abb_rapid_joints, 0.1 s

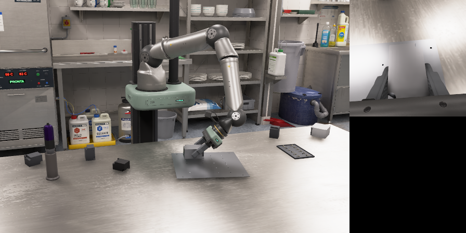R joints -38 67 -18 91 -24 59 -33, 494 57 38, -17 -75 -65, -98 22 0, 49. Torso joints 579. Base. Camera 1759 -452 595, -91 30 -29, 31 95 2
MoveAbsJ [-37.8,66.8,-18.3,91.5,-23.7,59.0,-32.9], vmax, fine, tool0;
g_MoveTo 49.1;
Set_torso [579.2];
Set_base [0.0,0.0,0.0];

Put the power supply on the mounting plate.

MoveAbsJ [-37.7,67.6,-18.2,91.0,-23.7,58.8,-32.6], vmax, fine, tool0;
g_MoveTo 39.0;
